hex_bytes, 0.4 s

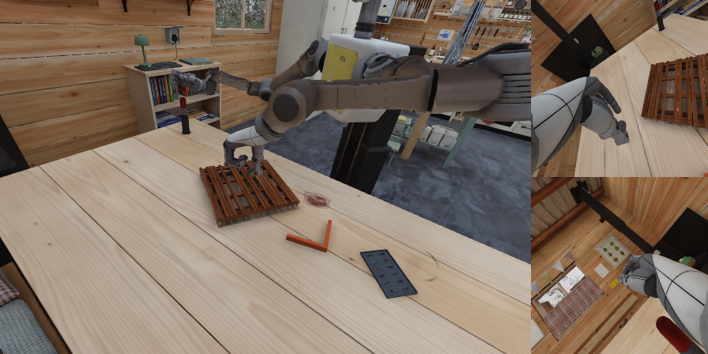R -368 323 1230, 9 -13 -99, -94 -35 -4, 0, tips 26 85 119, 25 96 115, 5 90 120, -14 85 115. L -24 348 514, 1 100 0, 90 -1 -43, 7, tips 17 -34 122, 18 -68 123, 7 -47 80, -11 -43 71. Base. Camera 605, 5 57 82, 100 -9 0

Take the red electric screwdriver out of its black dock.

6B67989D2800800800FEC80080280C8008008008008008008008008007FC802802800800800EFD800800800800800800800800800800800800800800800
